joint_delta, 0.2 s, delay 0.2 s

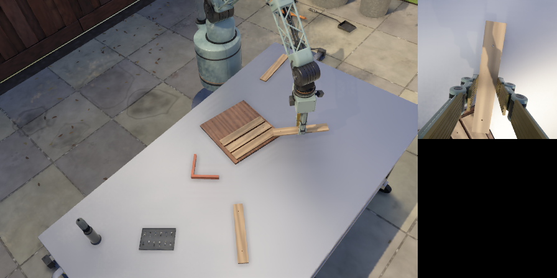R joints 86 43 92 3 44 -68, 96 -841 79, 3 -1 -100, -34 -94 -1, 41. Torso joints 10. Base. Camera -580 -1758 1404, 15 61 -78, 93 -36 -10

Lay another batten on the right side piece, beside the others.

R524481542508475649484 B500500500
